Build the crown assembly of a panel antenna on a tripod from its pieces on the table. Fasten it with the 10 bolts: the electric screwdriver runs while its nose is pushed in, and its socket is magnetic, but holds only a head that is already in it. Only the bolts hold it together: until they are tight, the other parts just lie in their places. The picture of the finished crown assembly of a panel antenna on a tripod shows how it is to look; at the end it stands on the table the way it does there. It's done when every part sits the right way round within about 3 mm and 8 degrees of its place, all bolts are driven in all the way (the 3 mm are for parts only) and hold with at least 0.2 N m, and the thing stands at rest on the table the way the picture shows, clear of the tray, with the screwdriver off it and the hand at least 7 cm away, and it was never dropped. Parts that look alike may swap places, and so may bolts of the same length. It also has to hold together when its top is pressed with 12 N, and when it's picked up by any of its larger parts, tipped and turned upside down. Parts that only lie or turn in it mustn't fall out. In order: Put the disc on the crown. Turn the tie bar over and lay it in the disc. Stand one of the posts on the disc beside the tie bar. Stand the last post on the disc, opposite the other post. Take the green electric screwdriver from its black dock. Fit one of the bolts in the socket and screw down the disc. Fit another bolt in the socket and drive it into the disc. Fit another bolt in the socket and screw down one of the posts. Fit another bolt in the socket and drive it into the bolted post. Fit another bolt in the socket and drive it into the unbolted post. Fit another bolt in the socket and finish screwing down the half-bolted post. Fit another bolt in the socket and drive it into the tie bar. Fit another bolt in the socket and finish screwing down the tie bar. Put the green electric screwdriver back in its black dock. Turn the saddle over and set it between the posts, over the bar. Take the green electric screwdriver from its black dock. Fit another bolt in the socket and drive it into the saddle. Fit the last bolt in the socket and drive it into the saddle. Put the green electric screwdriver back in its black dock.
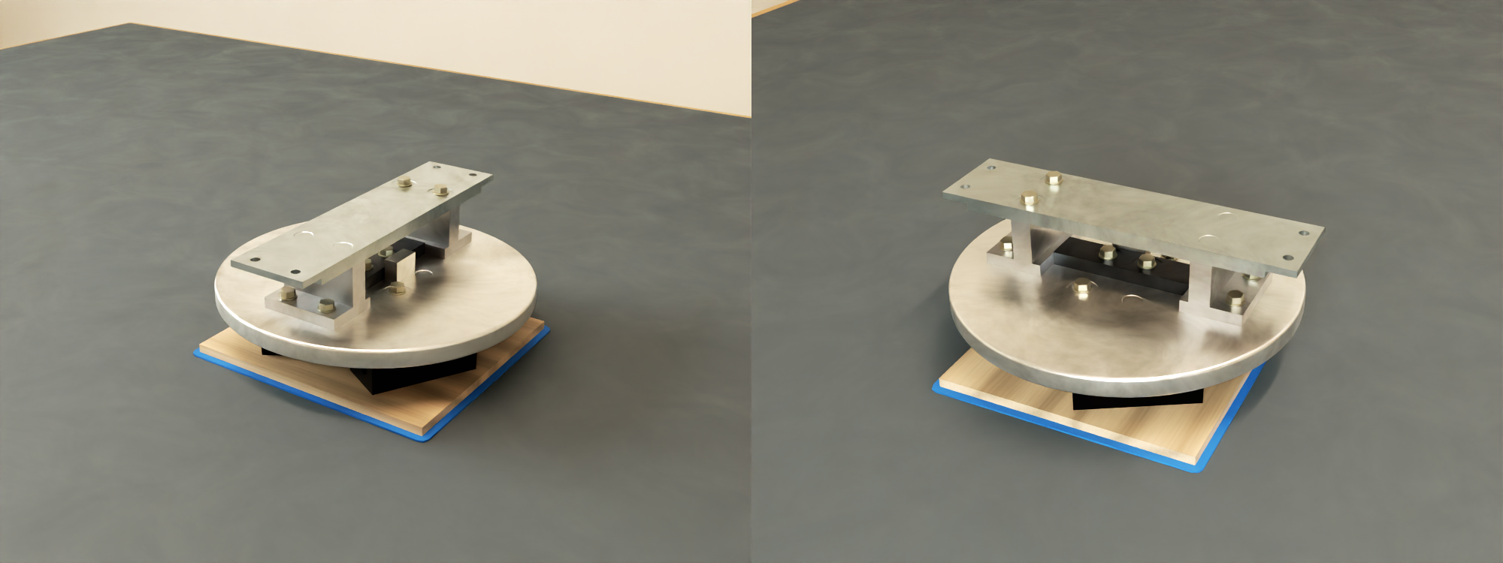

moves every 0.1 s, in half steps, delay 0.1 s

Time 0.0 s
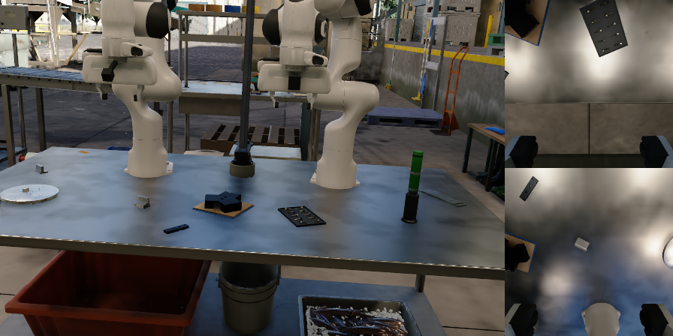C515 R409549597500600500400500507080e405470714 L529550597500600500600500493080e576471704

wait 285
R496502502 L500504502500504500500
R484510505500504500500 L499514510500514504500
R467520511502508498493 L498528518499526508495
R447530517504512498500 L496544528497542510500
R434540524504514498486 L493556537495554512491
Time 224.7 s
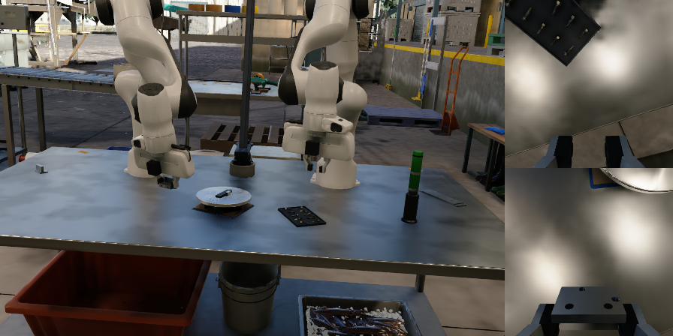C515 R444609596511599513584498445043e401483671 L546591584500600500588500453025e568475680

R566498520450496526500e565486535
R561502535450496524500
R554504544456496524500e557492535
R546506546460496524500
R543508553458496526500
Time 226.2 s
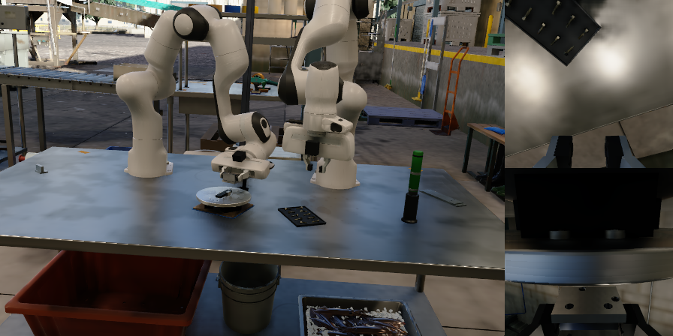C515 R486614633456523413589499454043e455495687 L546591584500600500588500453025e568475680

R498516502
hold
hold
R500502500
hold
hold
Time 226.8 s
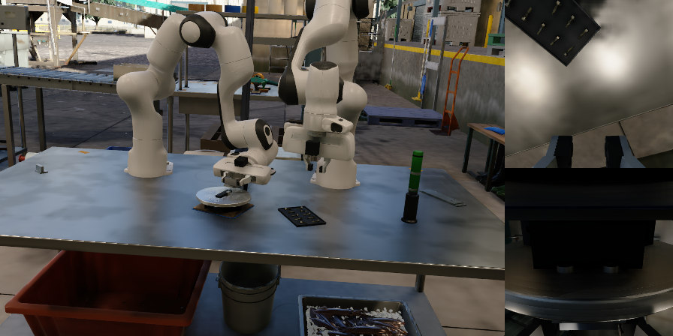C515 R486617634455521413589500454043e458498686 L547591584500600500588500453025e568475680

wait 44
R500500502
R503504506502500500500
R505508506
R502510502
R500510500
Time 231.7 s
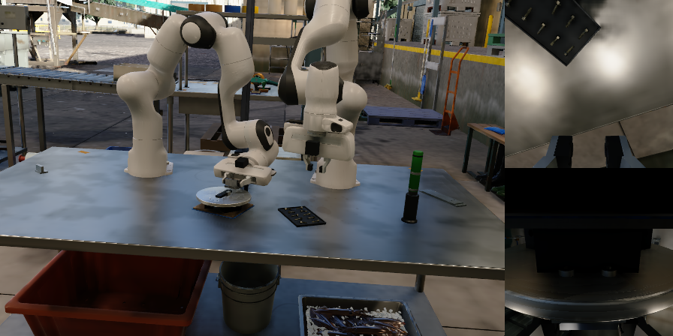C515 R487619635455522414589500454043e459499686 L546591584500600500588500453025e568475680

R498508500
R498506500
R498504498
R498504498
R498504498
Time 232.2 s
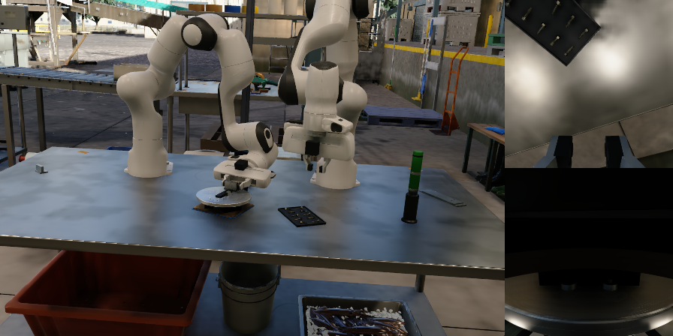C515 R486620635455522413589500454043e460500686 L546591584500600500588500453025e568475680

R498504500
hold
R498504500
R500504500502500500500
hold
R498502498500500500500
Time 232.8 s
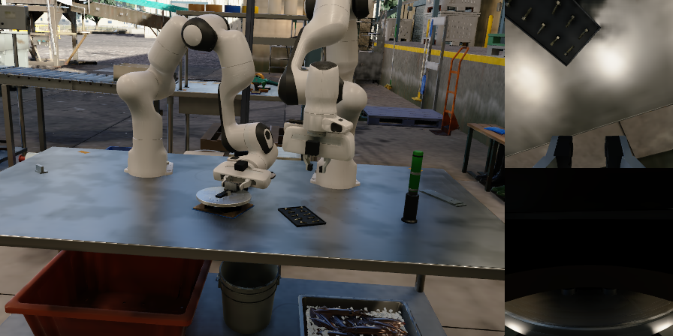C515 R486621635455522414589500454043e460501685 L546591584500600500588500453025e568475680

hold
hold
hold
hold
hold
hold
hold
hold
hold
hold
hold
hold
hold
hold
hold
hold
hold
hold
hold
hold
hold
hold
hold
hold
hold
hold
hold
hold
hold
hold
hold
hold
hold
hold
hold
hold
hold
hold
hold
hold
hold
hold
hold
hold
hold
hold
hold
hold
hold
hold
hold
hold
hold
hold
hold
hold
hold
hold
hold
hold
hold
hold
hold
hold
hold
hold
hold
hold
hold
hold
hold
hold
hold
hold
hold
hold
hold
hold
hold
R500502500
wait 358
R498502500500500500514
R498502500500500500509
hold
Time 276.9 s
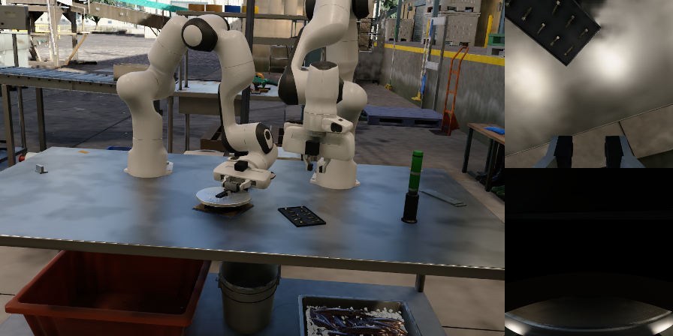C515 R486621635455522413589500454044e460501685 L546591584500600500588500453025e568475680

hold
R502496502
R505492506
R509482513
R512472519502500498500
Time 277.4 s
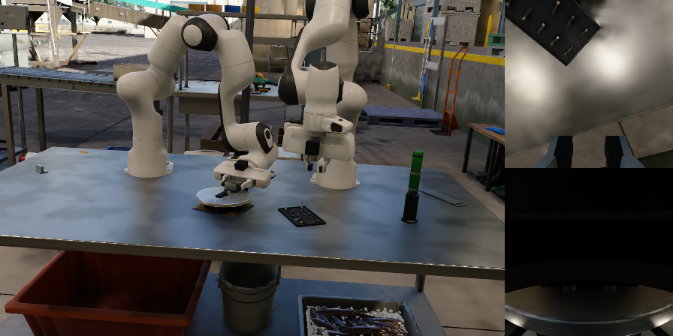C515 R487620636455522413589500454052e460501686 L546591584500600500588500453025e568475680

R512456519499502486500
R505442514497510464500
R494436503495516444500
R481444486496522432500
R459458467496526430504
